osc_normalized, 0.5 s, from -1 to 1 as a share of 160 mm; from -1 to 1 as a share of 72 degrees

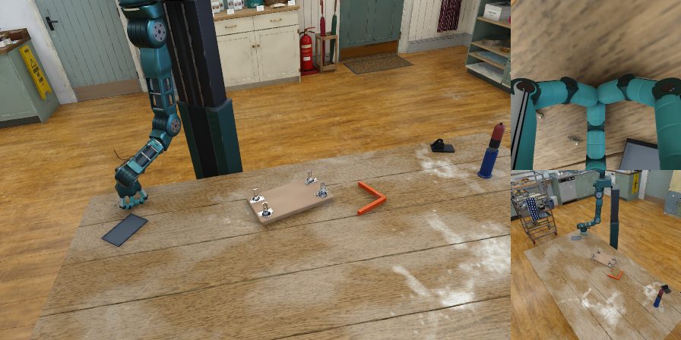R 313 -88 0, -9 -22 -97, 39 89 -24, 1, tips 0 -7 134, 9 5 136, -8 5 137. Base. Camera 907 1019 870, -66 -50 -56, -54 83 -11

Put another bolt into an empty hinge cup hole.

[0.091, 0.020, 0.086, 0.026, 0.020, 0.067, 1.00, 0.000, 0.000, 0.000, 0.015, 0.011, 0.014, -0.011, 0.007, 0.010, 0.000, 0.000, 0.000]
